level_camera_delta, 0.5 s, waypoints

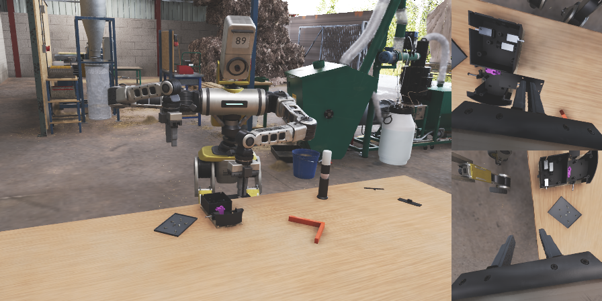R -199 381 1416, 0 100 1, 46 1 -89, 50. L 77 553 1336, -2 100 0, 93 2 37, 7. Base. Camera 643, 1 28 96, 100 -3 0

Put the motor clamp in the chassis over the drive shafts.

R500500500500500500500 L421503536491500519493 B500500500
